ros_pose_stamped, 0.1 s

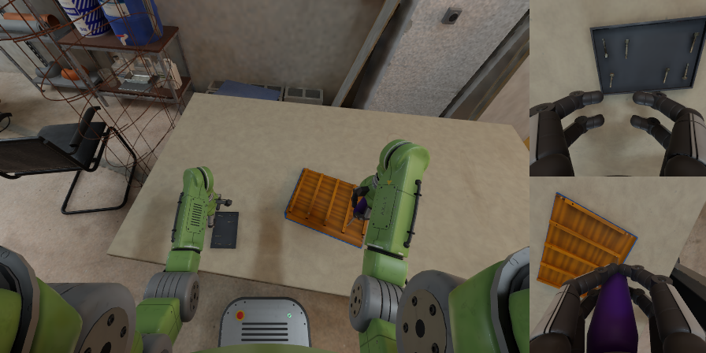R 406 -310 960, -1 0 -100, -100 -8 1, 0, tips 20 -6 143, 18 7 144, -18 12 145, -18 -18 146. L 463 208 790, 0 3 -100, -99 12 0, 36, tips 18 26 130, 18 -26 130, -18 -26 131, -18 26 131. Base. Head 0 56. Camera 104 -1 1597, 56 0 -83, 0 -100 0
right_pose: {position: {x: 0.4059, y: -0.3095, z: 0.9597}, orientation: {x: 0.736, y: -0.677, z: -0.002, w: 0.004}}
right_gripper: {position: 0.0000}
right_thumb: {thumb_x: 0.0203, thumb_y: -0.0058, thumb_z: 0.1429}
right_index: {index_x: 0.0184, index_y: 0.0070, index_z: 0.1443}
right_middle: {middle_x: -0.0184, middle_y: 0.0117, middle_z: 0.1451}
right_ring: {ring_x: -0.0184, ring_y: -0.0182, ring_z: 0.1462}
left_pose: {position: {x: 0.4628, y: 0.2078, z: 0.7904}, orientation: {x: -0.662, y: 0.750, z: 0.013, w: 0.012}}
left_gripper: {position: 0.0358}
left_thumb: {thumb_x: 0.0185, thumb_y: 0.0258, thumb_z: 0.1301}
left_index: {index_x: 0.0184, index_y: -0.0260, index_z: 0.1304}
left_middle: {middle_x: -0.0184, middle_y: -0.0259, middle_z: 0.1305}
left_ring: {ring_x: -0.0184, ring_y: 0.0258, ring_z: 0.1306}
base: {forward: 0.0000, left: 0.0000, turn_left: 0.000}
head: {pan: 0.000, tilt: 0.977}

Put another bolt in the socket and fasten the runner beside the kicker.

right_pose: {position: {x: 0.4060, y: -0.3098, z: 0.9580}, orientation: {x: 0.736, y: -0.677, z: -0.001, w: 0.005}}
right_gripper: {position: 0.0003}
right_thumb: {thumb_x: 0.0184, thumb_y: 0.0041, thumb_z: 0.1370}
right_index: {index_x: 0.0184, index_y: -0.0152, index_z: 0.1317}
right_middle: {middle_x: -0.0184, middle_y: -0.0123, middle_z: 0.1323}
right_ring: {ring_x: -0.0184, ring_y: 0.0101, ring_z: 0.1329}
left_pose: {position: {x: 0.4628, y: 0.2082, z: 0.7904}, orientation: {x: -0.661, y: 0.750, z: 0.013, w: 0.012}}
left_thumb: {thumb_x: 0.0185, thumb_y: 0.0257, thumb_z: 0.1301}
left_index: {index_x: 0.0184, index_y: -0.0261, index_z: 0.1303}
left_middle: {middle_x: -0.0184, middle_y: -0.0259, middle_z: 0.1304}
left_ring: {ring_x: -0.0184, ring_y: 0.0261, ring_z: 0.1305}
base: {forward: -0.0001, left: -0.0001, turn_left: 0.000}
